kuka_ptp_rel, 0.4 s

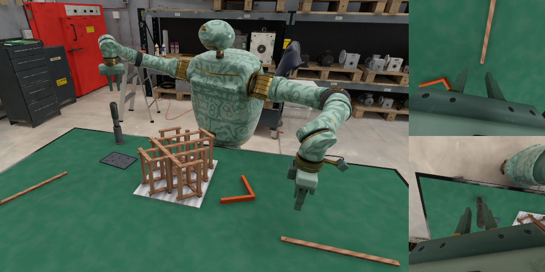R joints 125 77 -88 107 -134 143 -72, 438 -421 273, 0 0 -100, -74 67 0, 25. L joints 131 76 -121 79 131 -106 144, 484 565 150, -1 -1 -100, 94 34 -1, 40. Torso joints 221. Base. Camera 1059 678 628, -69 -56 -47, -64 77 2

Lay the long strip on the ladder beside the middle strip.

L: PTP_REL {A1 -10.73, A2 -0.91, A3 0.06, A4 -12.85, A5 -2.40, A6 11.99, A7 -13.17}
